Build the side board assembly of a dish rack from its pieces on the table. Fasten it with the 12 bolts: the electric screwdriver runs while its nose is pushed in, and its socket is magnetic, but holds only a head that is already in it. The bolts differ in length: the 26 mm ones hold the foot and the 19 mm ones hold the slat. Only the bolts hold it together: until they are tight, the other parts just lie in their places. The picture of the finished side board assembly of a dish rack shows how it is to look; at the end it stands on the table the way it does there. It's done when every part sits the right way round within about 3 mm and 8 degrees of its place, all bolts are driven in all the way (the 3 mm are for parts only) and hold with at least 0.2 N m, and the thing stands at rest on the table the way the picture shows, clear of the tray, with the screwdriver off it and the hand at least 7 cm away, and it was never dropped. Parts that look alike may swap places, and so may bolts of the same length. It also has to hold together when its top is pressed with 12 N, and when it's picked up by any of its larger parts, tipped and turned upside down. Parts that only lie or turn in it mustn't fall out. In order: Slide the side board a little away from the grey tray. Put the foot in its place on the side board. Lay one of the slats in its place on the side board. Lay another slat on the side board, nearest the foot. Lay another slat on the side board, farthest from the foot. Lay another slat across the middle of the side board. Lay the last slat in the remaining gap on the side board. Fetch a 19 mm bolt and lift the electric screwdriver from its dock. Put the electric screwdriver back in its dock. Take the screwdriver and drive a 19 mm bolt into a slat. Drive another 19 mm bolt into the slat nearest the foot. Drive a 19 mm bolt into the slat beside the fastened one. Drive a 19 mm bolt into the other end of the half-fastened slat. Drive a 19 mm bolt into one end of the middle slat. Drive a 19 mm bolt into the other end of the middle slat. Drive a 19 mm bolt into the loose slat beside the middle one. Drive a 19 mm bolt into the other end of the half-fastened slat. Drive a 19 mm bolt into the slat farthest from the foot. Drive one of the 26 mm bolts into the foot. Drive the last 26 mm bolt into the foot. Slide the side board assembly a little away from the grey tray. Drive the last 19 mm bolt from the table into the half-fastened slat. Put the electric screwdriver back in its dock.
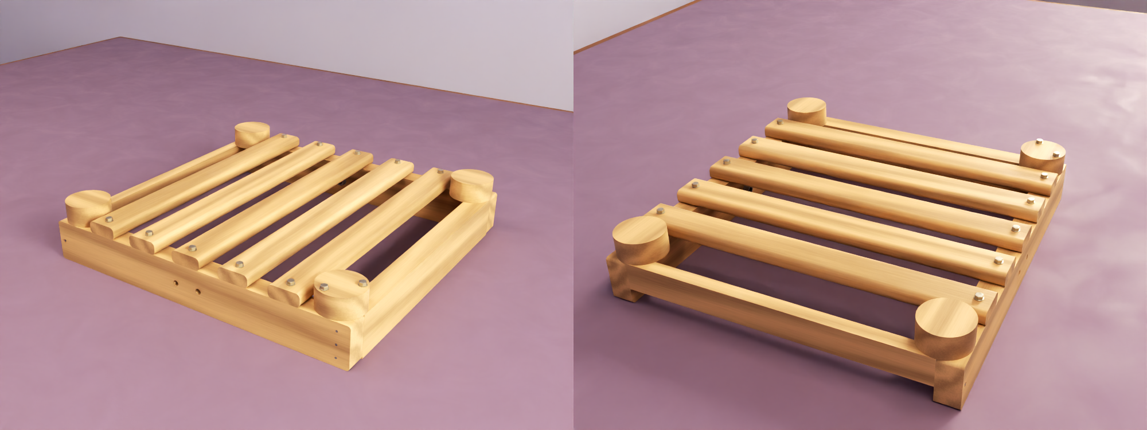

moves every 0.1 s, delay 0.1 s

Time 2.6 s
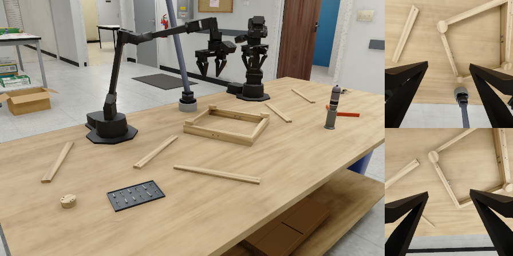C523 R519570546500600498578501563066 L570570585499600499423498436066

R499492500500500498500 L500491501498500501500
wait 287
L500492502497500500500
hold
hold
L500490502
hold
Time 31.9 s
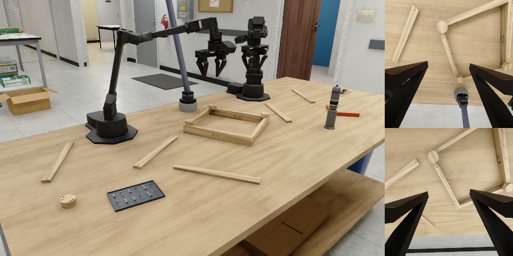C523 R519570546500600498578501563066 L570571585499600499423498436066

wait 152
L500487502
L500486501
hold
L500487501
hold
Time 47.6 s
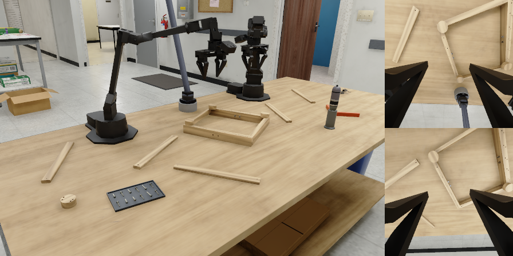C523 R520570546500600498578501563066 L570570585499600498423498436066

L500490501497500501500
hold
hold
R499491500500500497500
R499489500
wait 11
L500488502496499501500
L500487504494498501494
L500494505494496501500
L499504505494494501490
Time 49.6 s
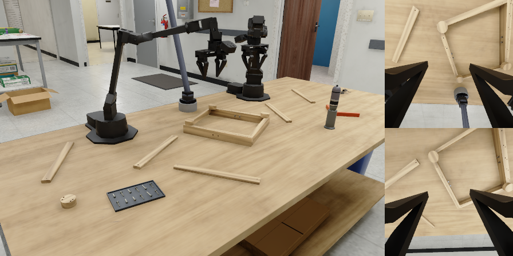C523 R520570546500600498578501563066 L570571585499600498424498435060

L498517505495491500500
L497531505495489500494
L496542505496487500500
L496548505495486500495
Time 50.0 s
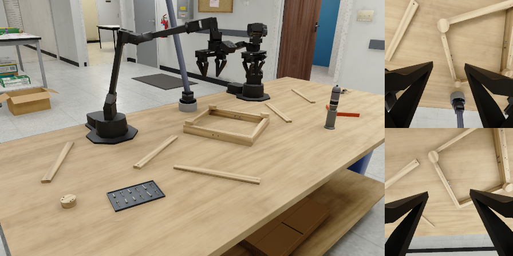C523 R520570546500600498578501563066 L570582585500600498431498427048

L496553506496485499500
L495557506497486499497
L495556506498488499500
L496556506499490499500
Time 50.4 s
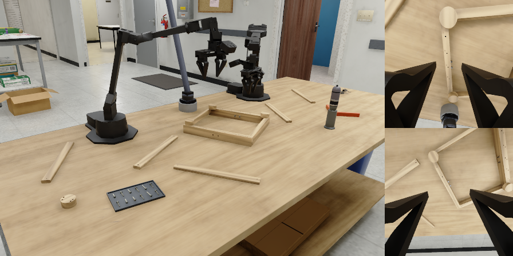C523 R520570546500600498578501563066 L569602587502600498445499417040

L497551505500492499500
L499540503
L500526501
L500516500
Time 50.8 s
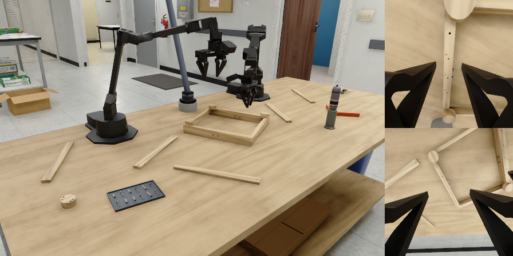C523 R520570546501600498578501563066 L568617589503600498453500412040

L500509499
hold
hold
hold
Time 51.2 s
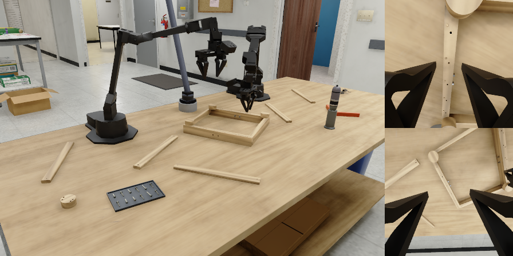C523 R520570546501600498578501563066 L568620589503600498453500412040

hold
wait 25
L500500499
L500503499
L499507499
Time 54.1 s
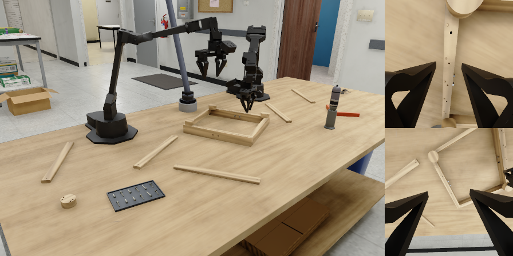C523 R520569546501600498578501563066 L568620589503600498453500412040

L499512499
L499514499
L499513499499500501500
L500509500
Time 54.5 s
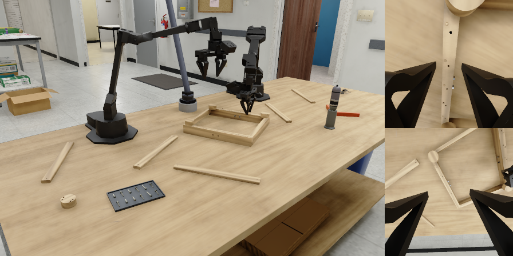C523 R520569546501600498578501563066 L568624588503600498453500412040

hold
hold
L500500499500500500469
hold
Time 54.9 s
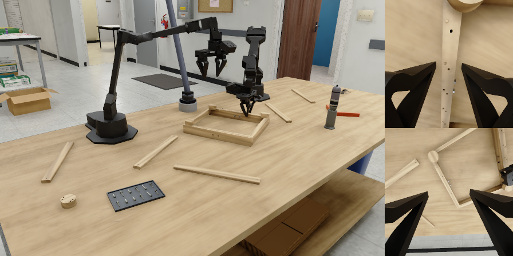C523 R520569546501600498578501563066 L568626589502600498453499412040

hold
hold
hold
hold
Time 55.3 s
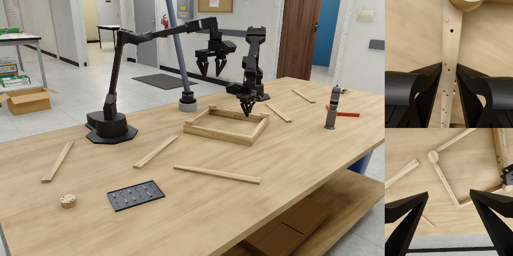C523 R520569546501600498578501563066 L568626589502600498453500412019

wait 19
L500494498
L501486498496500501500
L502479500494500501500
L505477505
L508477510
L510479515
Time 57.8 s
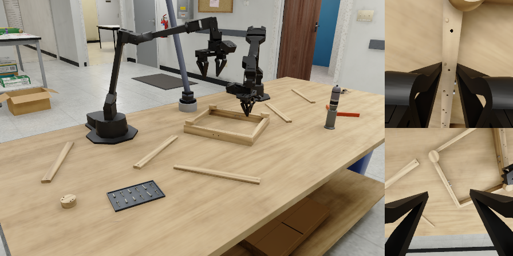C523 R520569546501600498578501563066 L569626591503600498453500412019

L512482518
L512485518495501501500
L511486516
L509487512496502501500
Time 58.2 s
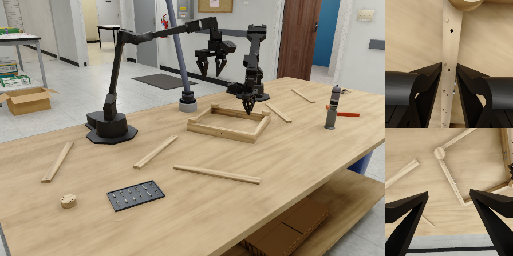C523 R520569546501600498578501563066 L572626597503600498454500411019

L507488508
L505488504
hold
hold
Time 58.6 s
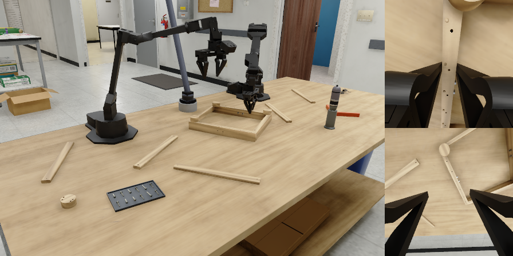C523 R520569546501600498578501563066 L574626601502600498453499412019

hold
hold
hold
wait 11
L501488497497500501521
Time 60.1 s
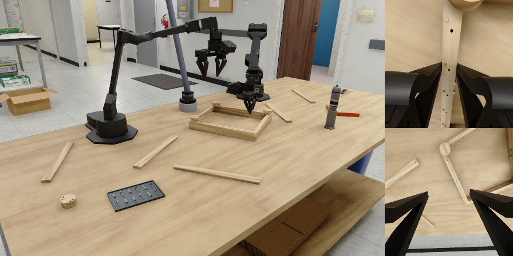C523 R520569546501600498578501563066 L574626601502600498453499412019

hold
hold
hold
hold
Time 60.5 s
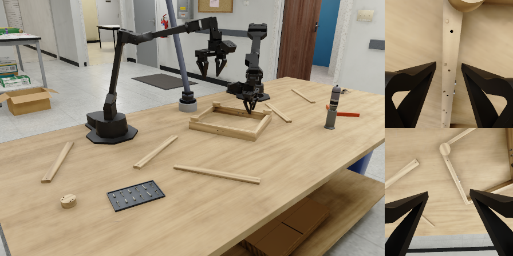C523 R520569546501600498578501563066 L574626601502600498453499412040

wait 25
R496488498500499496500 L500485496496500501500
R491482494500498494500 L500479494495500501500
R484480486500495493500 L500471493494500501500
R476483476500492492500 L500460493
R469491466499488493500 L501452494494501501505
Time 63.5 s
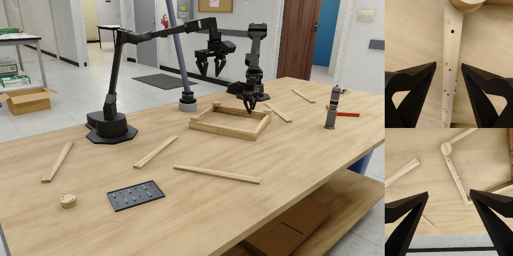C523 R518569544502600498576500565066 L574625601502600498453499412040

R463502457499485495500 L507449497494505501500
R458509452499482496500 L515452501495510501503
R455512449499482497500 L527461507496517500500
R453513449499481497500 L536472512497523500503
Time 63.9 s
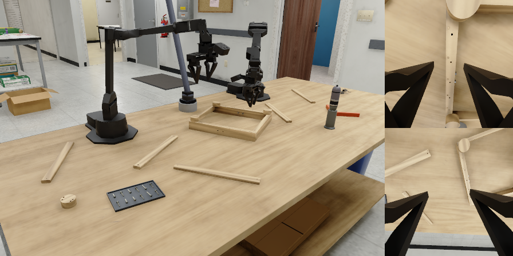C523 R507573531504600498562500578066 L577615602502600497446498416047

R452514448498481497500 L544484517498528500500
R452514447498481497500 L548496519499530499500
R454515447498482498500 L549504519499531499500
R455516446498482498500 L549509519498532500500
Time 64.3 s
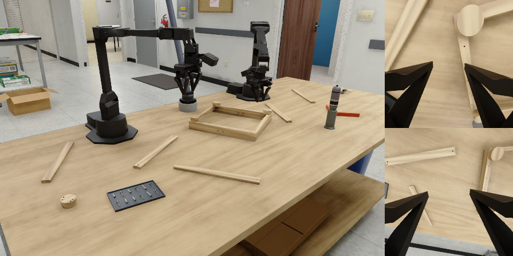C523 R493580515503600498543500591066 L589613606501600497422499437050

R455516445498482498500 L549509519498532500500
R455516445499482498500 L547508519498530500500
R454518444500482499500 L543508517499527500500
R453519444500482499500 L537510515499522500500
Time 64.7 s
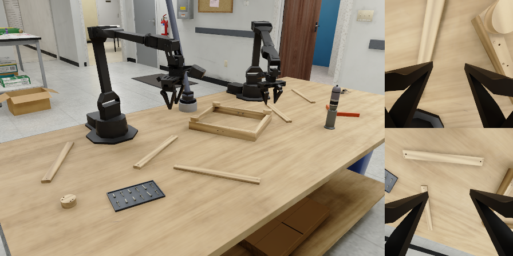C523 R480588498502600499521501598066 L604619612500600497405500469050

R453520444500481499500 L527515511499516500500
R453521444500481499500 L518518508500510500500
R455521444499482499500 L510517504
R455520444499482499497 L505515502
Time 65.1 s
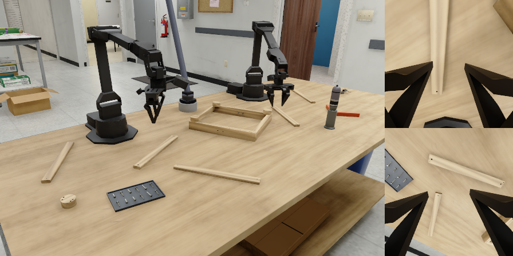C523 R465594481502600499498501600066 L612624616500600497401500487050

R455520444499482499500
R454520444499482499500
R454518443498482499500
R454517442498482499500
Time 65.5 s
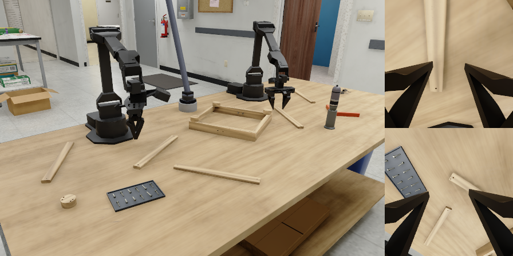C523 R451601465502600500476500597063 L613627616500600497401500487050

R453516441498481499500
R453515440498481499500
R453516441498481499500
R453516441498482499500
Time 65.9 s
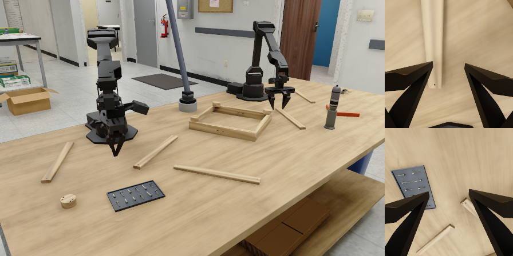C523 R436608448502600501455500589063 L613627616500600497401500487050

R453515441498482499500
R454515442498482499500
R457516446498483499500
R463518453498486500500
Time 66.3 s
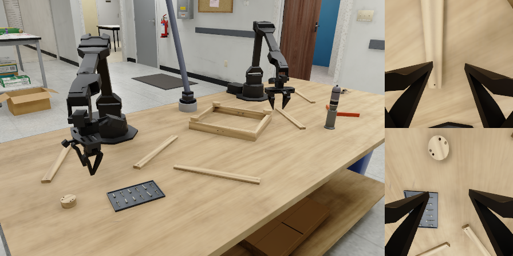C523 R422614431502600501436501577063 L613627616500600497401500487050

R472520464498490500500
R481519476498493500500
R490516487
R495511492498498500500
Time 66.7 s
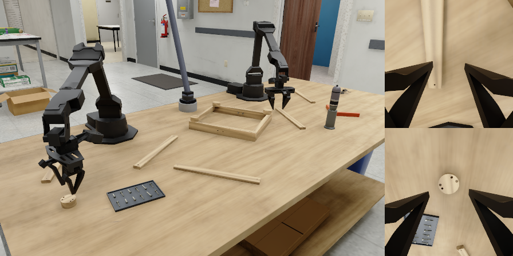C523 R413622422502600501428501569063 L613627616500600497401500487050

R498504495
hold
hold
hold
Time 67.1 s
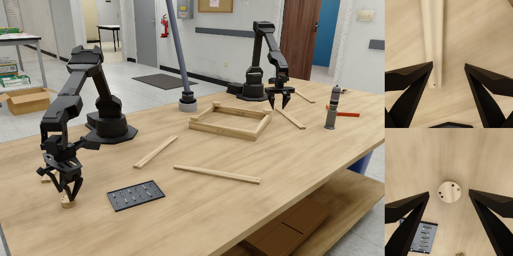C523 R413625421502600501427501568063 L613627616500600498401500487050

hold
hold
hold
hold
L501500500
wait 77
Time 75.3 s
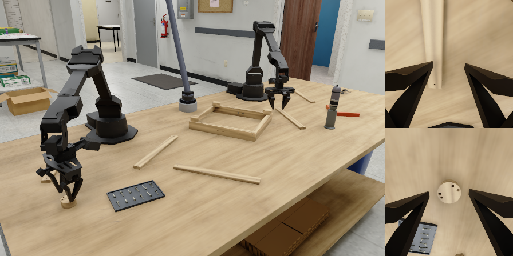C523 R413625421502600501427501568063 L613628616500600498401500487050

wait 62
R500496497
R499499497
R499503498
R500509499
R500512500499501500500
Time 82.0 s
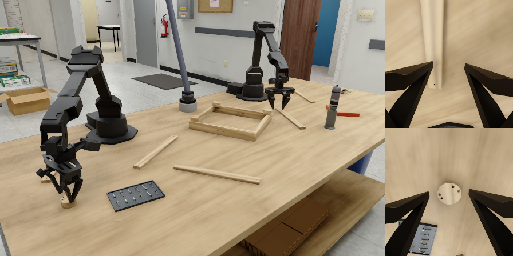C523 R413626421502600500427501568063 L613628616500600498401500487050

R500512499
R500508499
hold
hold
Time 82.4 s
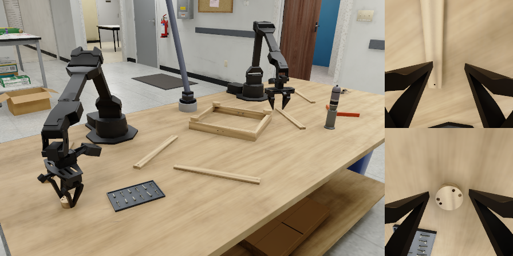C523 R413630421502600500427501569063 L613628616500600498401500487050

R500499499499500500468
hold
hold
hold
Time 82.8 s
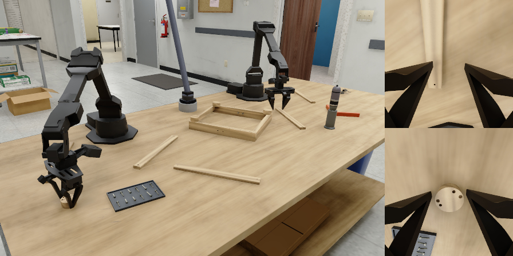C523 R413631421502600500427501569046 L613628616500600498401500487050

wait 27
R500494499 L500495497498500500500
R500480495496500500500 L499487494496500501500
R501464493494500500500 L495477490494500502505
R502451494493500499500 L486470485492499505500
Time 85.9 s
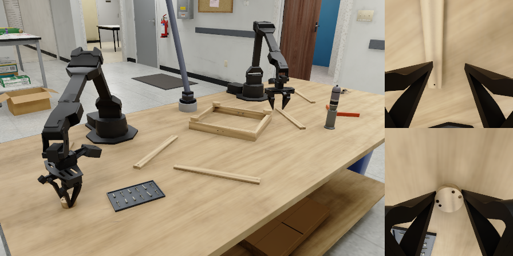C523 R413631421502600500427501569040 L612628617499600498401499487050

R507441496492499497500 L475463478489498510500
R517440503492498494500 L460462471487498515500
R529448512493497490500 L449462467485497520500
R544459522494496486500 L443460464483497523500
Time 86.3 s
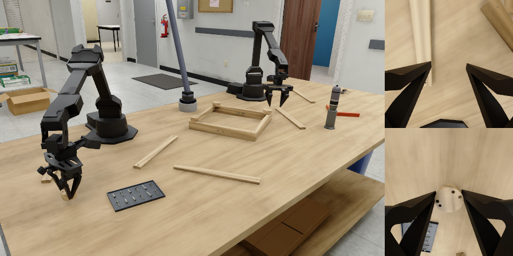C523 R415621422506600498427505568040 L604621612488599491402487485055

R556468531495495482500 L441457463482497524503
R562471535495496480500 L442452461482497524500
R564471537496496479500 L443449460482497524500
R564470538496497479500 L443451460483496525500
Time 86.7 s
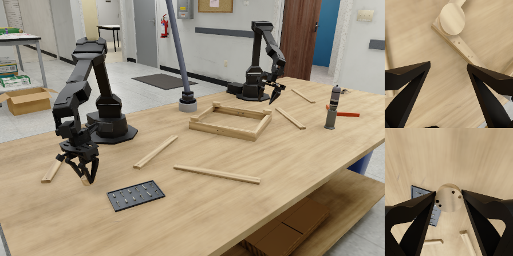C523 R431617431524597499426519565040 L587612602464590478410460485058

R563469538496498478500 L443454460484495526500
R563467539497498478500 L444456458484492528500
R561466540497499478500 L446458456485490529500
R561464540498499479500 L451458454486487530504
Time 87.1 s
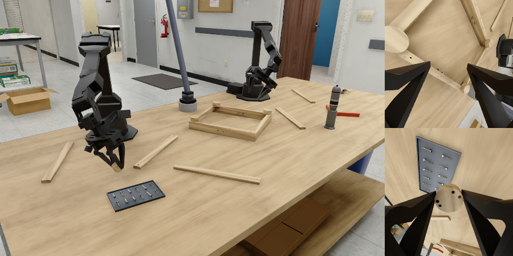C523 R450612444545590500431534564040 L570600591443573462425435488058

R560463540499500479500 L456456453487484531500
R559463541500500479500 L461453451488482532500
R557464543501500479500 L466452451490481533497
R556466546502499479500 L472452452492480533500
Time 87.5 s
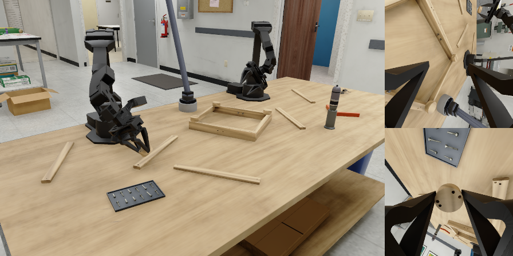C523 R468605456562578503439546565040 L557589577431546444453413487062

R555468549504499479500 L477453454494480532500
R554470553505499480500 L484458458496481530500
R552470555507500481500 L489464463497482527500
R549470557508499481500 L494472472498486521500
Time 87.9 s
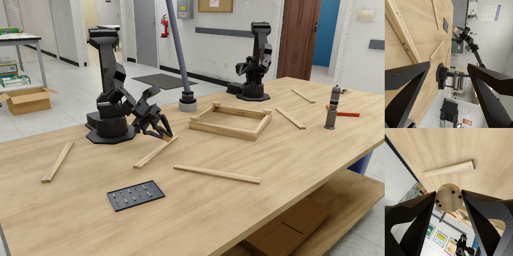C523 R485599471577563509449552568040 L551578564434520428487402485059

R547469557509499481500 L497478480498489515500
R546469558510499482500 L498484487498494509500
R545468558511499483500 L499488492498497505500
R544468559513498483500
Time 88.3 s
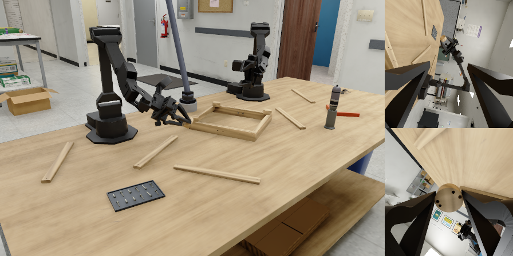C523 R500594489587547517457552574040 L550574558440511420504401484059

R542468559514498484500
R540469560515498484500
R538469560515499486500
R538472559516499487500
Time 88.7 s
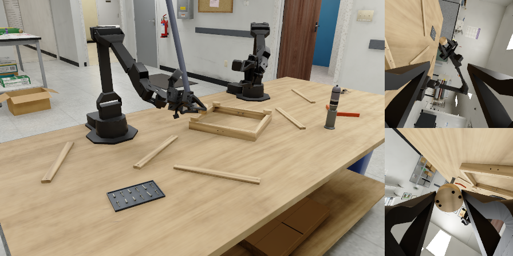C523 R513588506592530525463544582040 L550574558441510420505401484059

R539474558517500489500
R540473558518500490500
R540474558520500491500
R540476559521500492500
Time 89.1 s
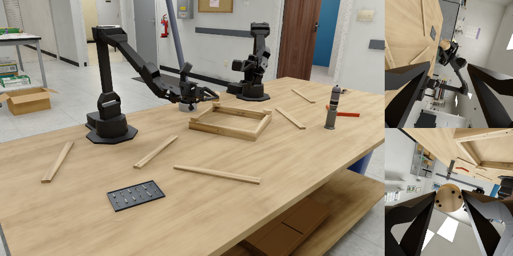C523 R525581524594515530467532589040 L550574558441510420505401484059

R541475558521501493500
R541477556521502494500
R539480551520502496500
R532484540516502497500
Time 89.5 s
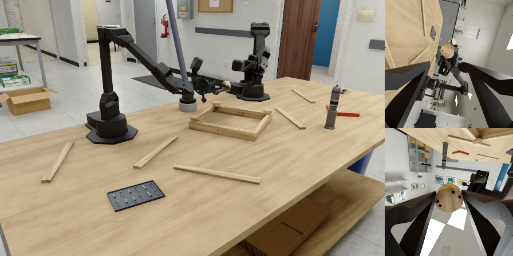C523 R537576542595502530470513594040 L550574558441510420505401484059

R524487529512501498500
R515489517507501498500
R509490508
hold
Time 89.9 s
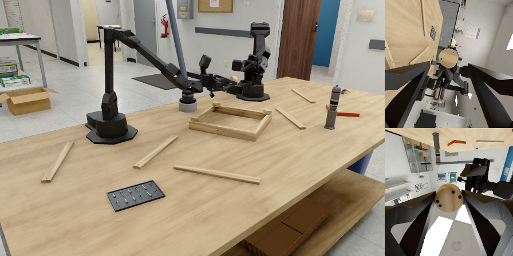C523 R544574551596498529471501596040 L550574558441510420505401484059

hold
R503492500
hold
hold
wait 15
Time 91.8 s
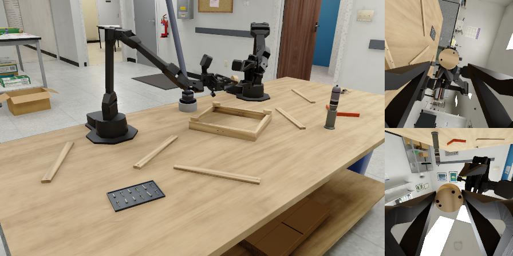C523 R544574551596498529471500596040 L550574558441510420505401484059

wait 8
L497492498
L493493493
L489494486497500500500
L484494479
L482494476
L484493479497500500500
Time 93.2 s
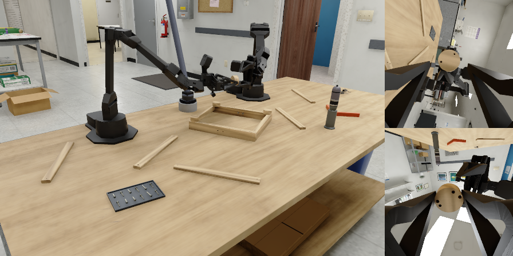C523 R544574551596498529471500596040 L547574554441510420505401484059

L488492485498500500472
hold
L496491494
hold
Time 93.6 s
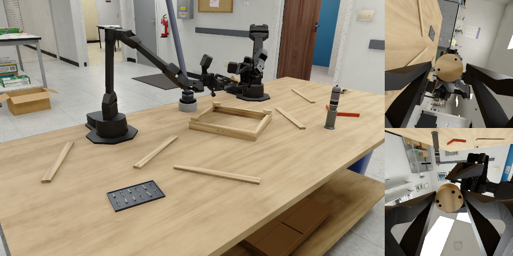C523 R544574551596498529471500596040 L544575550441510420504401485046

hold
hold
hold
hold
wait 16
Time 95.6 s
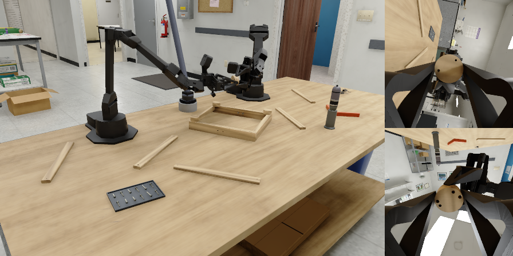C523 R544574551596498529471500596040 L544575549441510420504401485039

R501493502500500498518
hold
hold
hold
hold
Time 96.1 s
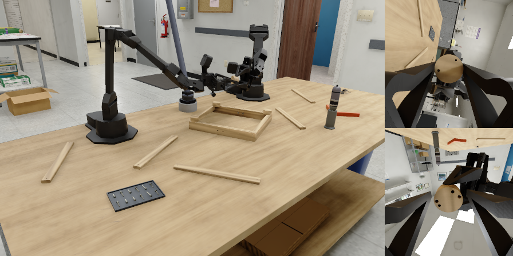C523 R544574551596498529471500596058 L544575549441510420504401485039

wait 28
R498490500 L499488501497500501500
R491481498500500496500 L502479506496500501500
R482475495500500494500 L504472510494500501500
R472477492500500494500 L506473514495501500500
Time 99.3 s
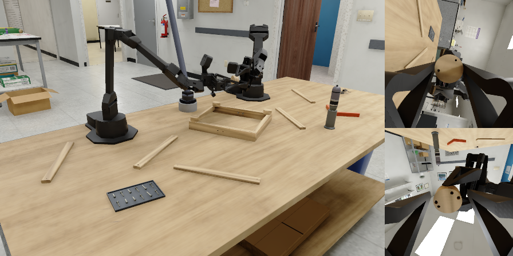C523 R543574551596498529471500596058 L544575550441510420504401484039

R466481490500498495503 L507475516494503499500
R468487489501495498500 L502487513495506494500
R475492488503491501493 L496500509495510488500
R488498487504486506500 L488508506493515481500
